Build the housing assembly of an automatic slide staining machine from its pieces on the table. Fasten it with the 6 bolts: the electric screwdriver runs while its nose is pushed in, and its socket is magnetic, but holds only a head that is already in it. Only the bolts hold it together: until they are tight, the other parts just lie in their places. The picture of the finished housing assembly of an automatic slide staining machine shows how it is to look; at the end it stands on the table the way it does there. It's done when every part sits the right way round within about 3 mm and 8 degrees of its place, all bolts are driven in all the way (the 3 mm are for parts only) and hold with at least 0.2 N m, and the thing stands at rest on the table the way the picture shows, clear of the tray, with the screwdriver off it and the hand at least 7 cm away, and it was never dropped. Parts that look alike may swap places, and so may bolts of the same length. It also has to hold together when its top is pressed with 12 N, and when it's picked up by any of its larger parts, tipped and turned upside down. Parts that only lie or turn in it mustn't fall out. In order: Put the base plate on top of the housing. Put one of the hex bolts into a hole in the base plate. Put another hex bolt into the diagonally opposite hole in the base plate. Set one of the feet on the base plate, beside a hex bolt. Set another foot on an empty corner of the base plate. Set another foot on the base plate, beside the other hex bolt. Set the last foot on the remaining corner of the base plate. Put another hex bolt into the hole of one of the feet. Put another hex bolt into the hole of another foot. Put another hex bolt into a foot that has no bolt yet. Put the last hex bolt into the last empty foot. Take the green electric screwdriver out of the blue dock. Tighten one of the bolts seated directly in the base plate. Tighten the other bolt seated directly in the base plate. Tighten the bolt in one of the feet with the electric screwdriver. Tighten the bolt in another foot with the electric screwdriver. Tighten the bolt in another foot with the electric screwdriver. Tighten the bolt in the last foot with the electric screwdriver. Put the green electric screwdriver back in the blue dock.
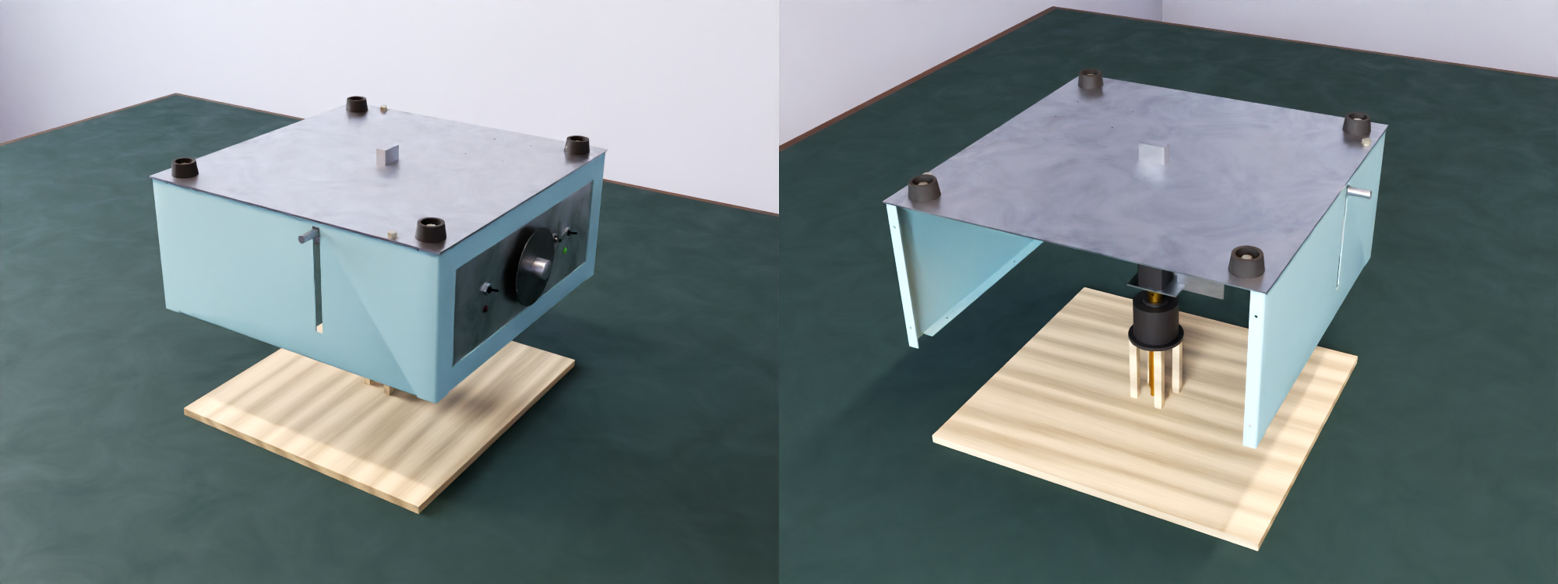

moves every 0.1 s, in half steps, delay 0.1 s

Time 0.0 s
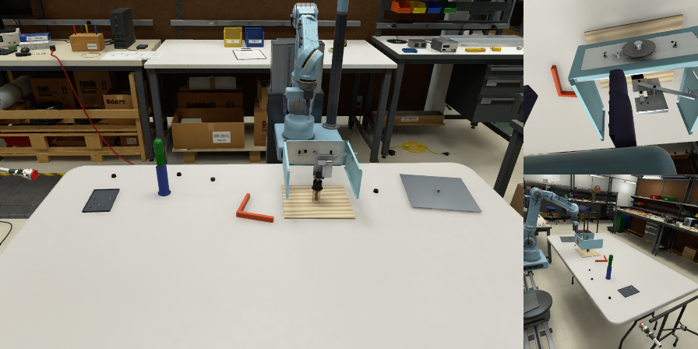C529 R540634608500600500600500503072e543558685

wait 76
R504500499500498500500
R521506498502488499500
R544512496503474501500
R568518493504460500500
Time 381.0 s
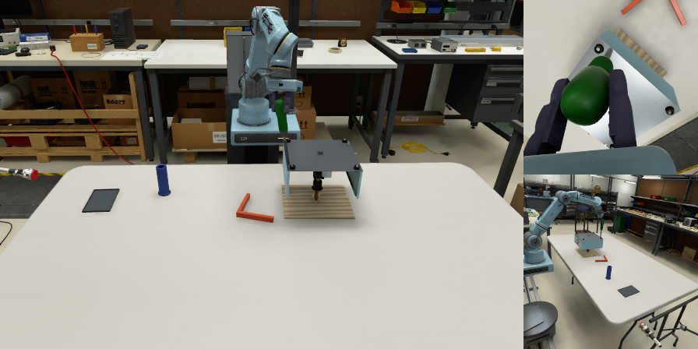C529 R508609545491593465424516562035e501556644

R497500499
R499500498
R507498497500500504500
R519492495502500512500
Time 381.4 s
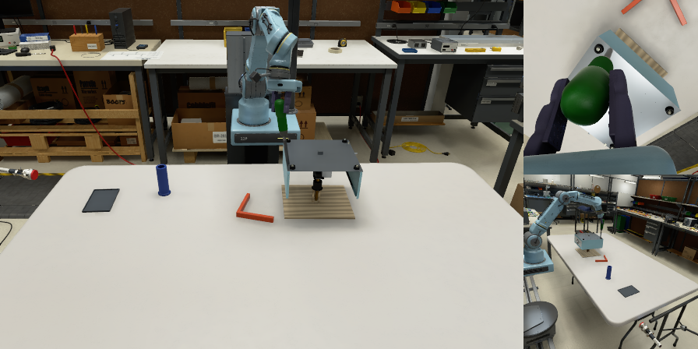C529 R508609545491593465424516562035e502557643

R529488491507500519500
R534490487509500522500
R530494489507500519500
R517498494
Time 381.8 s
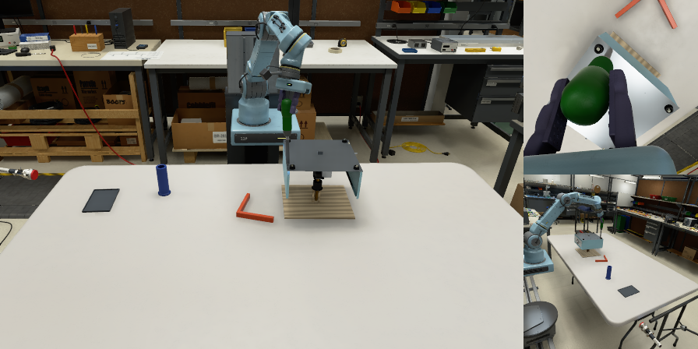C529 R515607543478593470422502563035e510564637

hold
hold
hold
hold
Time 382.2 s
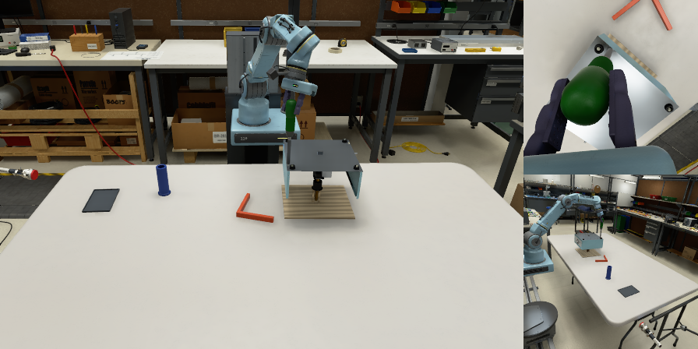C529 R516607543476593471422499563035e511564637

R500498500
hold
hold
hold
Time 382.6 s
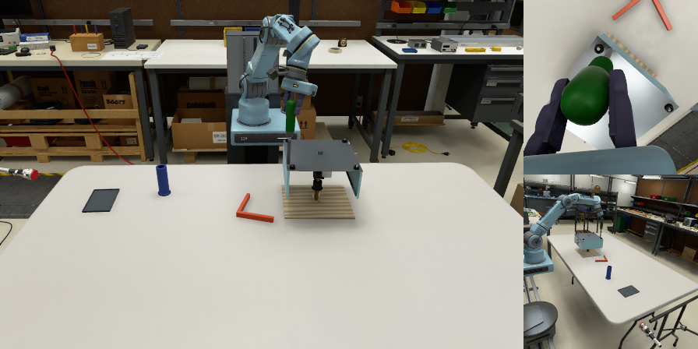C529 R516608543476593471422499563035e511564637

hold
hold
hold
hold
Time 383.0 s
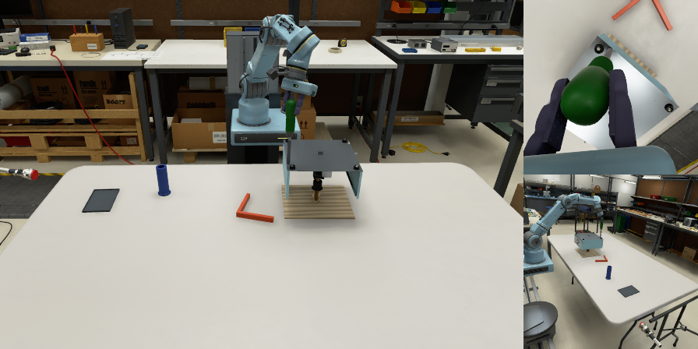C529 R516608543476593471422500563035e511564637

hold
hold
hold
hold
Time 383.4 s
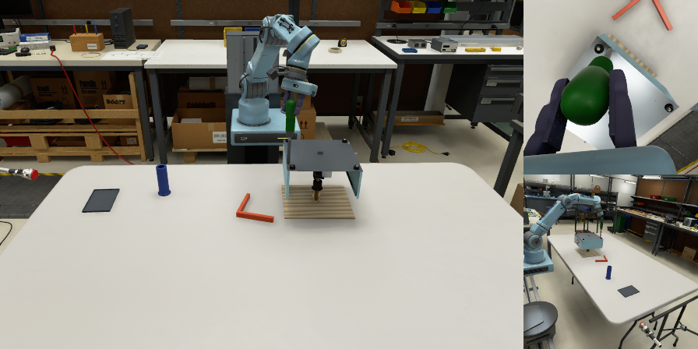C529 R516608543476593471422500563035e511564637

hold
hold
hold
hold
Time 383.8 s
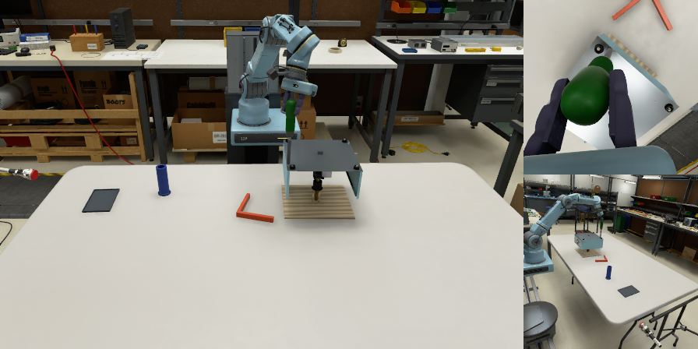C529 R516608543476593471422500563035e511564637

hold
hold
hold
hold
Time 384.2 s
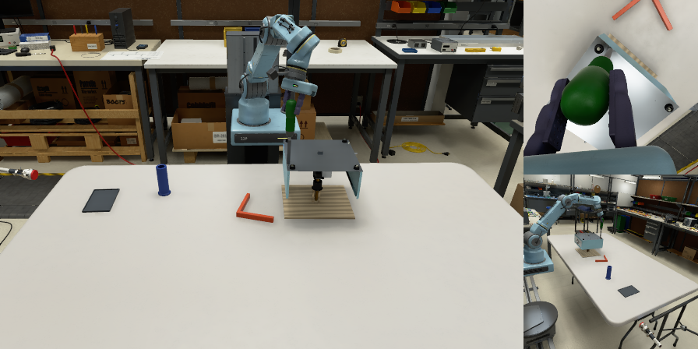C529 R516608543476593471422500563035e511564637

hold
hold
hold
hold
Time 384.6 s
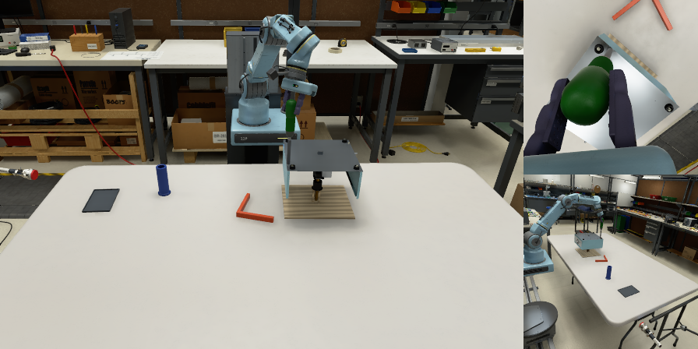C529 R516608543476593471422500563035e511564637

hold
hold
hold
hold
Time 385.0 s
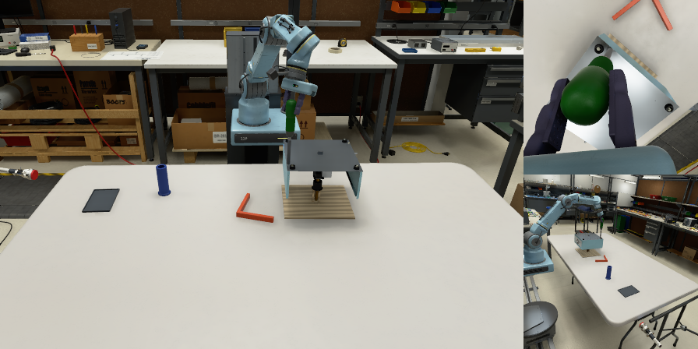C529 R516608543476593471422500563035e511564637

hold
hold
hold
R500500500
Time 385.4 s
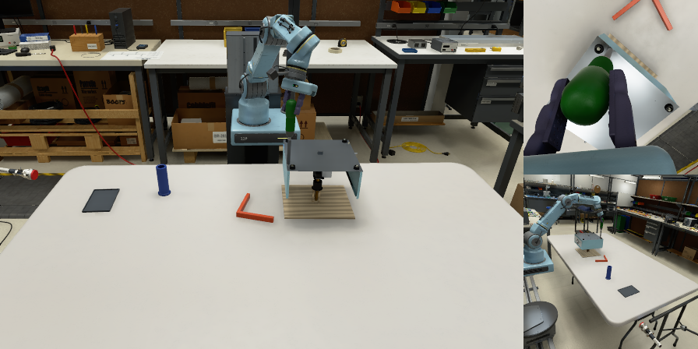C529 R516608543476593471422500563035e511564637

R500506500
R500512500
R500516500
hold
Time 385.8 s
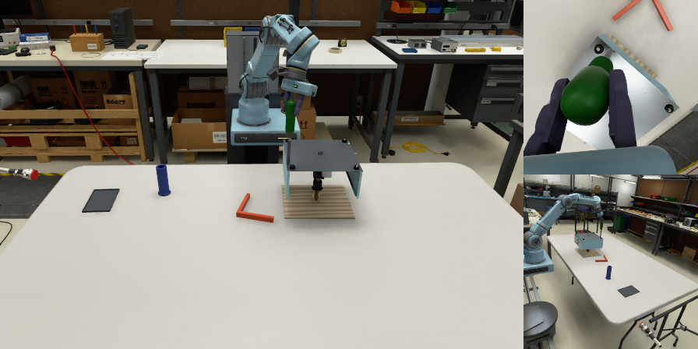C529 R515608543476592470422500563035e511564637

hold
R501508497
hold
R502510499
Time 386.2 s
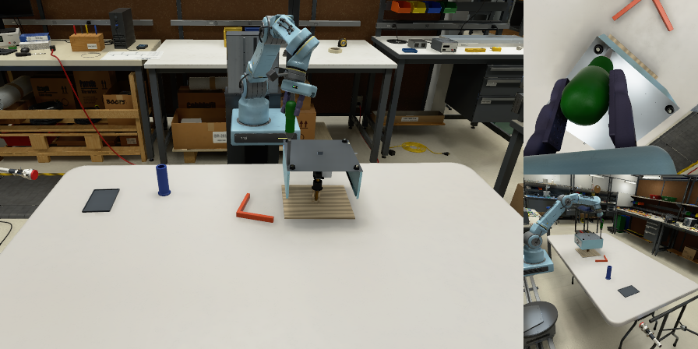C529 R515609543476593471422500563035e511564637

R500508500
R500508500
R497510499
hold
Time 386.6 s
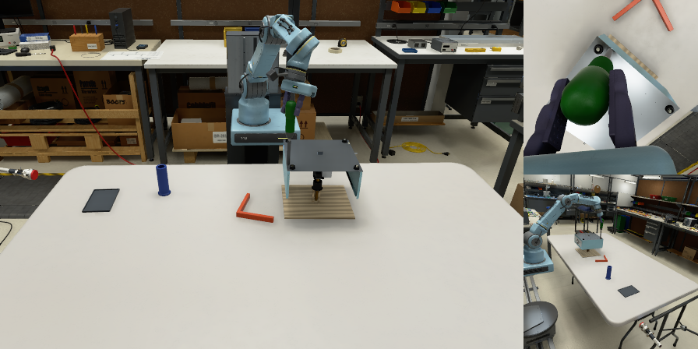C529 R515609543476592470422500563035e510564637

R499508498
R501508497
R502510499
hold
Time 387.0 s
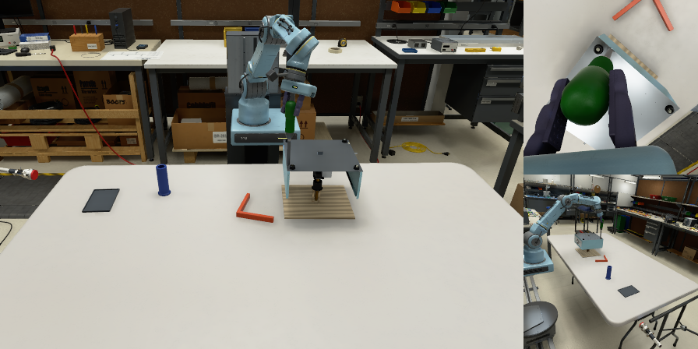C529 R515609543476593471422500563035e510564637

hold
hold
hold
hold
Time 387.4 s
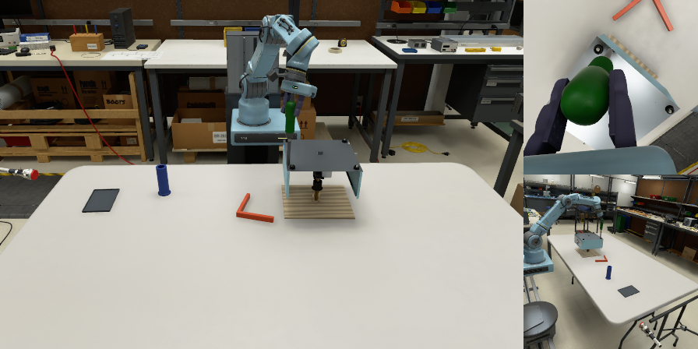C529 R515609543476592470422500563035e510564637

Re489502494
hold
R499510498
hold
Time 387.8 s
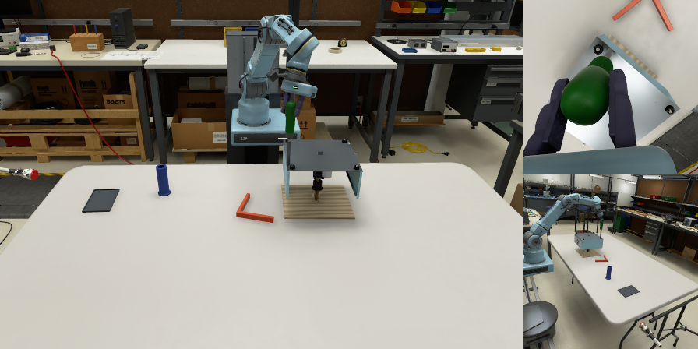C529 R515609543476593470422500563035e509564637

hold
hold
hold
hold
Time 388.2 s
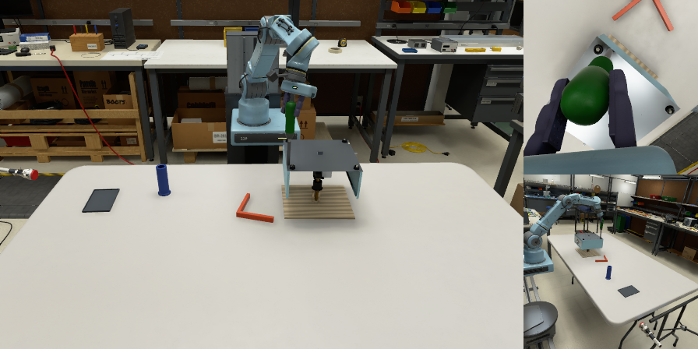C529 R515609543476593470422500563035e509564637

hold
hold
hold
hold
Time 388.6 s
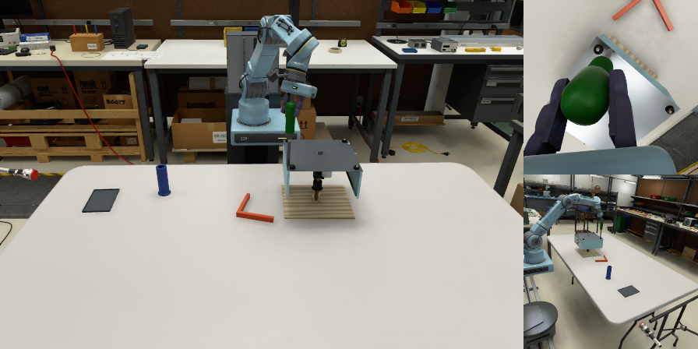C529 R515609543476593471422500563035e509564637

hold
R500510500
R500512500
hold
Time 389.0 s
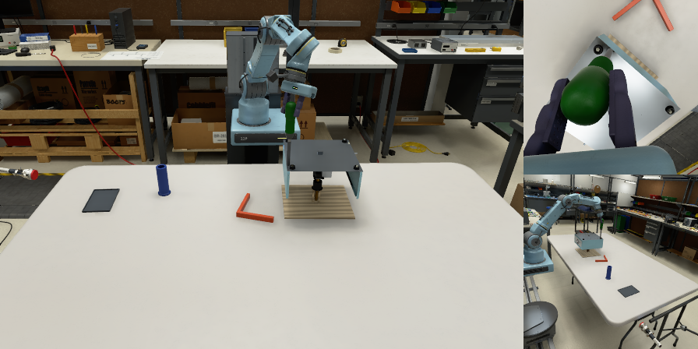C529 R515609543476592470422500563035e509564637

hold
hold
R499510498
R499512498
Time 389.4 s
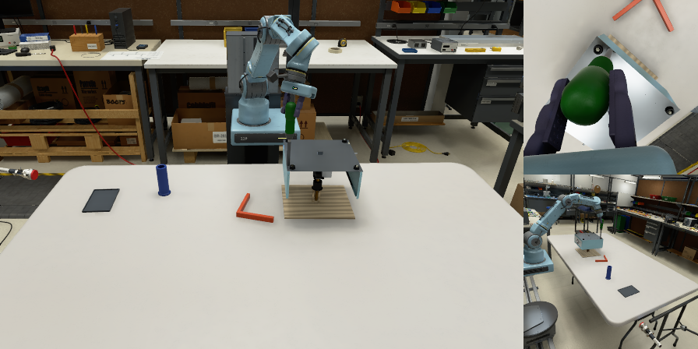C529 R515610543476592470422500562035e509564637

hold
hold
hold
hold
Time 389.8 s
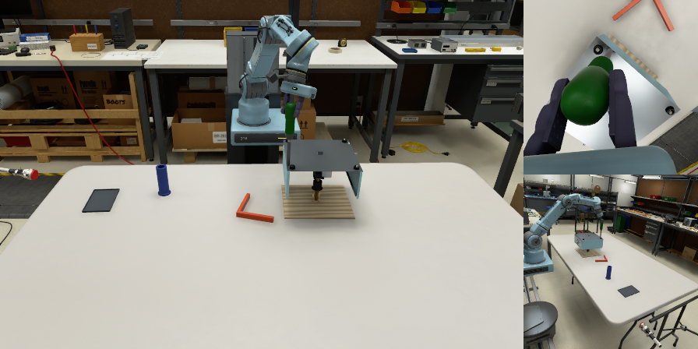C529 R515610543476593470422500563035e509564637

hold
Re492502497
hold
hold
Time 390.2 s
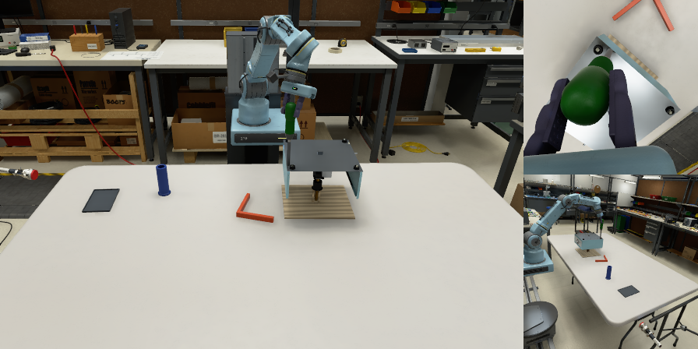C529 R515610543476593470422500563035e508564637

hold
hold
hold
hold
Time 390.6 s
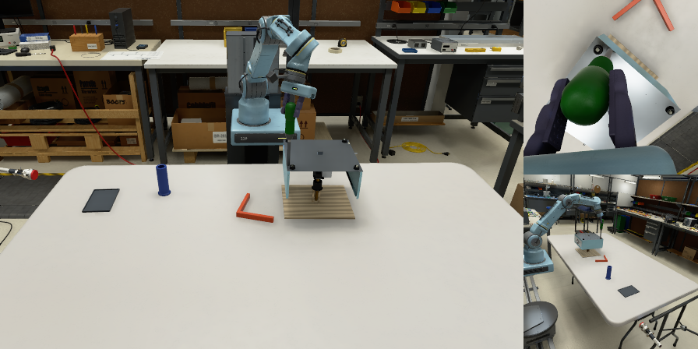C529 R515610543476593470422500563035e508564637

hold
hold
hold
hold
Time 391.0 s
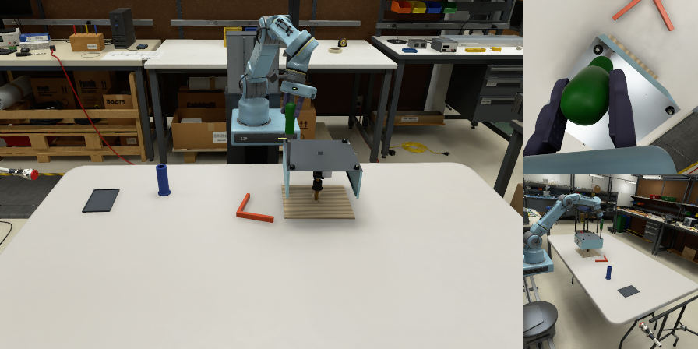C529 R515610543476593470422500563035e508564637

hold
hold
hold
hold
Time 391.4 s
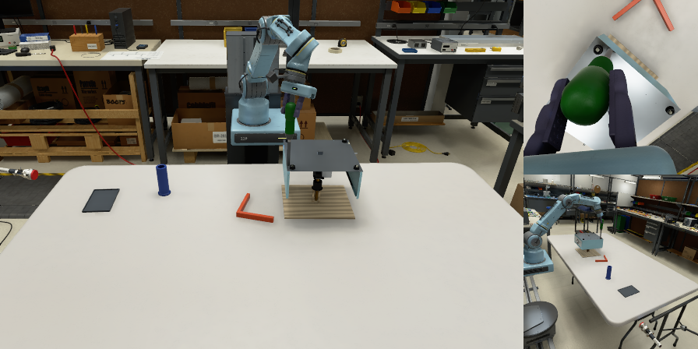C529 R515610543476593470422500563035e508564637

hold
hold
hold
hold
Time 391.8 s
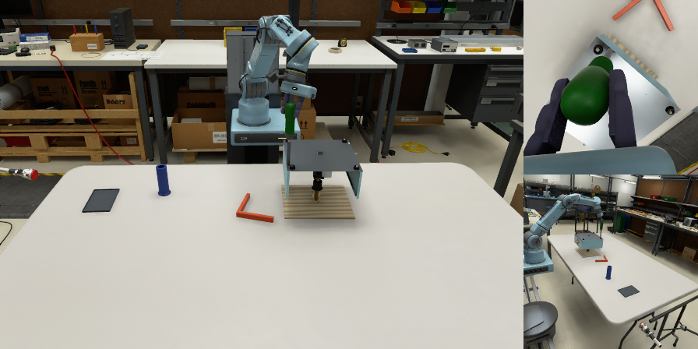C529 R515610543476593470422500563035e508564637

hold
hold
hold
hold
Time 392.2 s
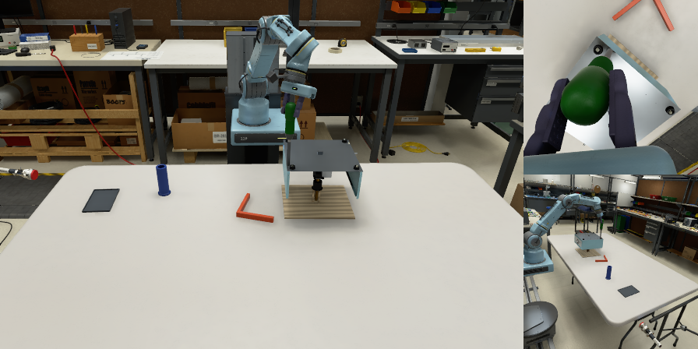C529 R515610543476593470422500563035e508564637

hold
hold
R502508499
R500498500
